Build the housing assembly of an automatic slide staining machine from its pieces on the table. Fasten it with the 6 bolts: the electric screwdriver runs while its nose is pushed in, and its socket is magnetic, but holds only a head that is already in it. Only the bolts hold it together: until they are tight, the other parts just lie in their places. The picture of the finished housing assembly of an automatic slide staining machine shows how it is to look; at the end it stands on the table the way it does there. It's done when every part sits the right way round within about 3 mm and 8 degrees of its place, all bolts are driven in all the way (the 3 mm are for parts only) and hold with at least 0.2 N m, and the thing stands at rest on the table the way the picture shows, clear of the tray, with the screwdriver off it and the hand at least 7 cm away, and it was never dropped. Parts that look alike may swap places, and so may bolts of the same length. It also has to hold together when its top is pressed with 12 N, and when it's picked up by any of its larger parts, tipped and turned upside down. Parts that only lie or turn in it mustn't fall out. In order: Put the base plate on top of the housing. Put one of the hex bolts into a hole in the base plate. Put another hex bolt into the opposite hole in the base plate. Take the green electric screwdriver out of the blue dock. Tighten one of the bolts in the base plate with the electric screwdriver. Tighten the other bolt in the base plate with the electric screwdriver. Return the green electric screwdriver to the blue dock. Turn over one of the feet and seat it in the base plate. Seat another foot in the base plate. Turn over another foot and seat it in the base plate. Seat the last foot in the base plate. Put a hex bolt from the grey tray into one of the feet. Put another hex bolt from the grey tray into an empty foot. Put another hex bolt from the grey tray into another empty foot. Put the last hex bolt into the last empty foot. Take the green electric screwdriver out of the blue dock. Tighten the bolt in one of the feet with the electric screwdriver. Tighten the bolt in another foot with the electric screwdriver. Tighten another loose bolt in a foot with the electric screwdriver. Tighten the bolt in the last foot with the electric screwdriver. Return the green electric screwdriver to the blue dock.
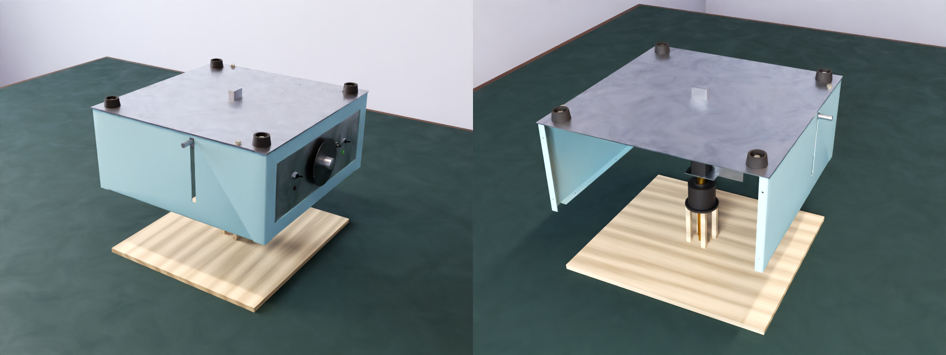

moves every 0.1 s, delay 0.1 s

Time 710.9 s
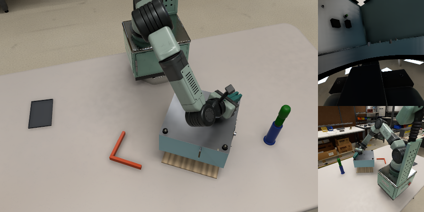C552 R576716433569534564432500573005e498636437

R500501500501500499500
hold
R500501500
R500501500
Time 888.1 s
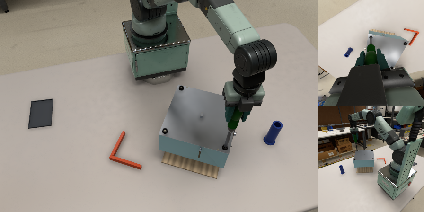C552 R558680382500600500400500495034e524618456

hold
R499503499
R500503499
hold
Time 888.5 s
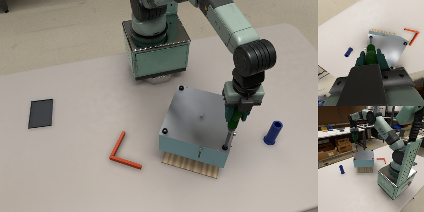C552 R558680382501600500400501495034e524618456

R501503500
hold
R501503501
R500502501
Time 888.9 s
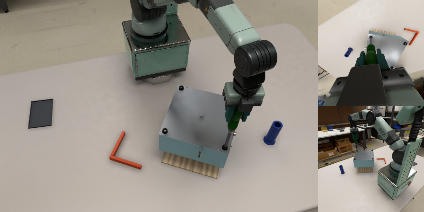C552 R558680382500600500400500495034e524618456

hold
hold
R499501500
R499500499
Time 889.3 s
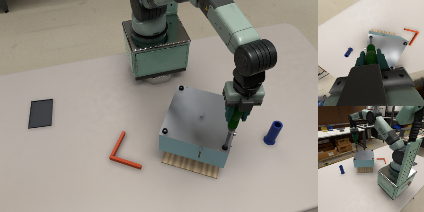C552 R558680382500600500400500495034e524618456

R499499498
hold
R500498499
hold
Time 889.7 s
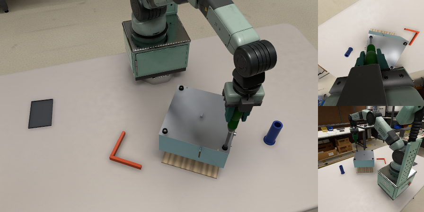C552 R558680382501600501400501495034e524618456

hold
R500499500
hold
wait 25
R499499498501500499500
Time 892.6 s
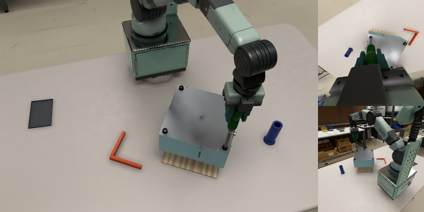C552 R558680381500600500400500495034e524618456

R498499497
hold
R501501500
R501502500
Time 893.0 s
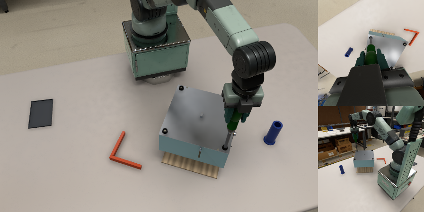C552 R557680381501600501400501495034e524619455

hold
R500503500
hold
hold
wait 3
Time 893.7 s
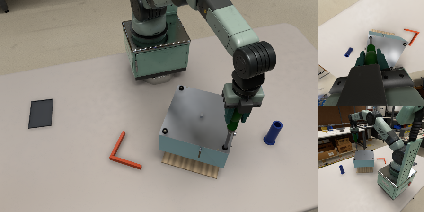C552 R557680381501600501400501495034e524620455

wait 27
R500502501
R501500501
R500498500500499500500
R499496500500497500500
R496493500500491500500
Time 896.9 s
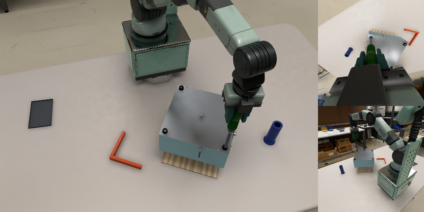C552 R557680381501600501400501494034e524619455

R494491501500485500500
R491492501499479500500
R490493502499476500500
R491495502499478501500
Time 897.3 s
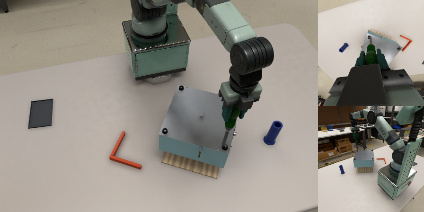C552 R555677381501600500404501471034e522618455

R494497501500485501500
R496498500500492500500
R498499500
hold
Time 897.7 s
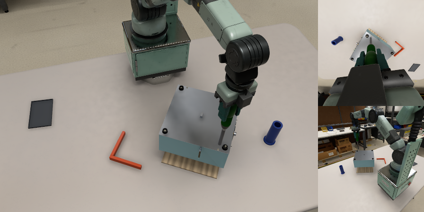C552 R552676381500600500412500453034e519616456

hold
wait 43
R502500500
R504500500
R508501501
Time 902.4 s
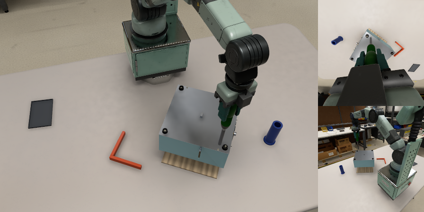C552 R553676382500600500411500454034e519616456

R511502501
R511504501
R509504501
R506503500
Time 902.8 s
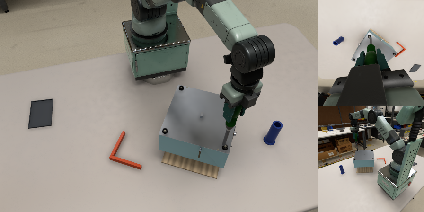C552 R556677382500600500411500453034e521617456

R503502500
R500502500
R500503500
R500503499
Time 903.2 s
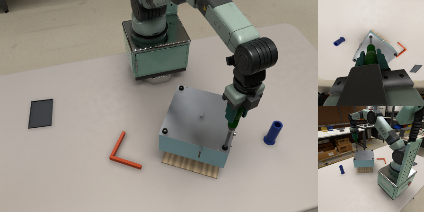C552 R558679382500600500411500453034e522618455

R500503500
R500503500
R500504500
hold
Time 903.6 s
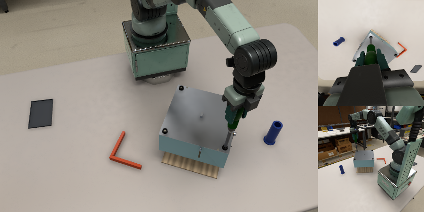C552 R558680382500600500411500453034e522618455

R501504500
hold
hold
R500503501
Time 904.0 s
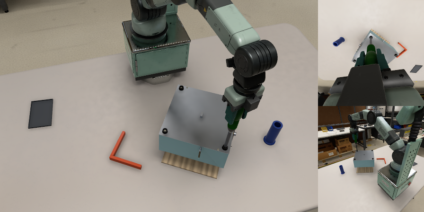C552 R558680382500600500411500454034e523618455

hold
R499502501
R499502500
R499503499
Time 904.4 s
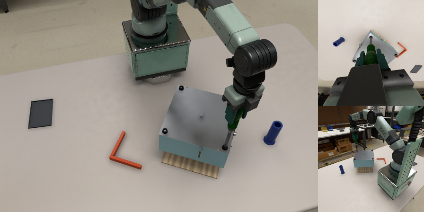C552 R558680382500600500411500454034e522618456

hold
R500503499
R501503499
hold
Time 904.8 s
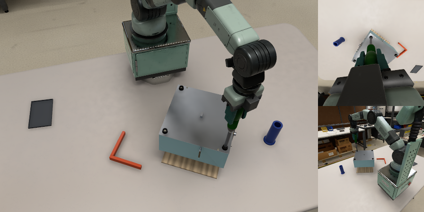C552 R558680382501600500411501453034e522618455

R501503500
hold
R500502501
hold
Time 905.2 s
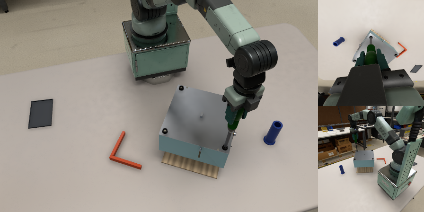C552 R558680382500600500411500454034e523618455

R499501499
R499500498
R499500498
R500499499
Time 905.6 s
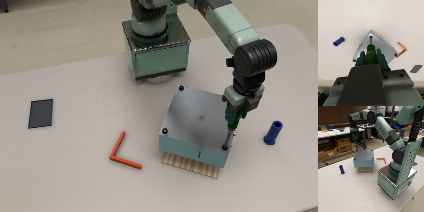C552 R558680382500600501411501453034e522618455

R500499499
hold
hold
hold
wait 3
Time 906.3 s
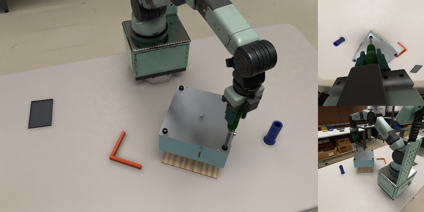C552 R558680382500600501411501453034e522619455

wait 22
R500499500
R500499501499500500500
R500499501498500500500
hold
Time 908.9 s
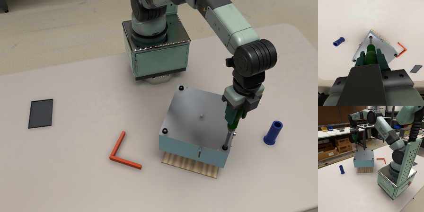C552 R558680382500600500411500453034e522618455

R500500500
R500501500
R500502500
hold
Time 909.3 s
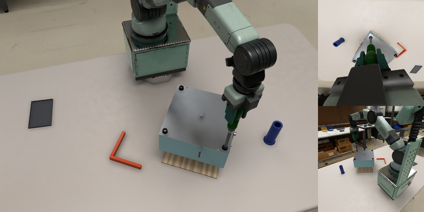C552 R558680382500600499411500454034e522617456

R500502500
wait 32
R500501500
R500499500
R499497500500502500500
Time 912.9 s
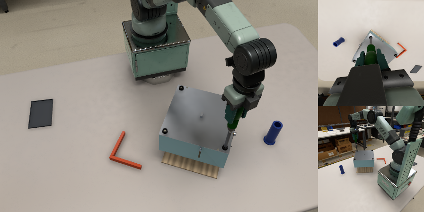C552 R558680382500600499411500453034e522617456

R497494501500507500500
R495491502500514500500
R492491503500521500500
R490493504501525500500
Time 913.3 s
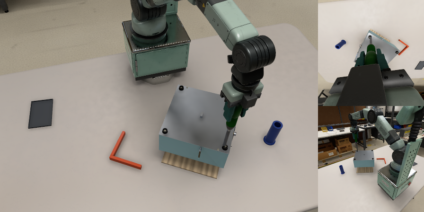C552 R556678383500600499406500466034e522616457

R490496504501523500500
R493498502501517500500
R496498501500509500500
R498499501500503500500
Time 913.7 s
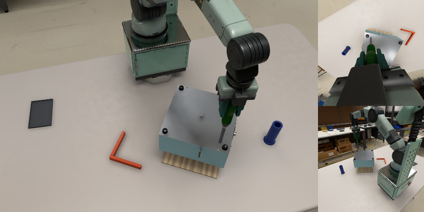C552 R553677384500600500400500494034e521614459

hold
hold
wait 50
R503499500499500501500
R506500501498500502500
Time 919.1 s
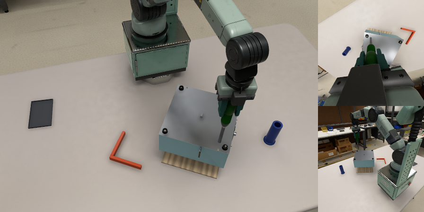C552 R553677384500600500400500495034e521614459

R511501503497500503500
R515502505496500505500
R518502505495500506500
R518503505494500506500
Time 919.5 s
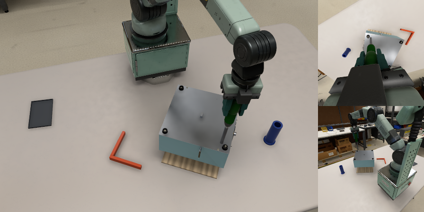C552 R557677385495600496400495495034e524613461

R514503503495500505500
R510503503497500504500
R506503501
R502502500499500501500
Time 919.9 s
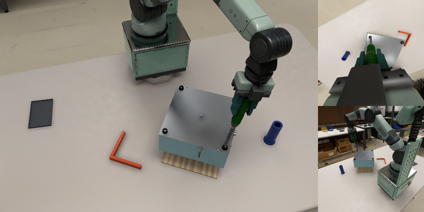C552 R563679386488599490401488496034e530614464

hold
hold
hold
hold
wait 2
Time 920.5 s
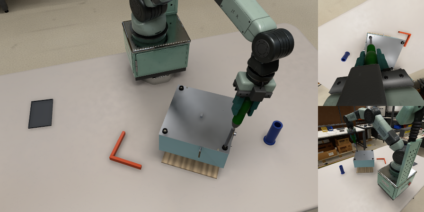C552 R563679386487599489401487496034e531614464

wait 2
R501500500
R501501501
R501502500
R500502500
R500502499
R499502500
